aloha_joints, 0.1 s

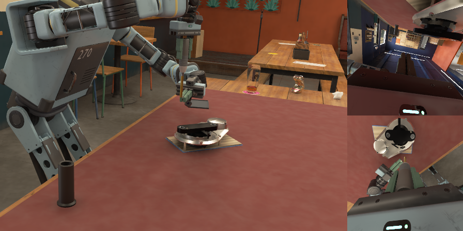R joints 127 15 -84 86 101 -100 103, 501 -33 319, 1 -1 -100, -51 -86 0, 31. L joints 68 33 -59 90 128 -46 101, 502 4 149, -1 -99 -17, 100 -1 0, 2. Torso joints 425. Base. Camera 907 -1447 532, -28 92 -29, 95 31 6
[1.188, 0.578, -1.023, 1.570, 2.235, -0.802, 1.761, 0.02, 2.213, 0.265, -1.474, 1.502, 1.755, -1.740, 1.791, 0.29, 0.425, 0.000, 0.000, 0.000]

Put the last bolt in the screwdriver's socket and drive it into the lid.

[1.195, 0.544, -1.037, 1.555, 2.215, -0.784, 1.771, 0.00, 2.214, 0.264, -1.473, 1.501, 1.756, -1.741, 1.791, 0.19, 0.425, 0.000, 0.000, 0.000]
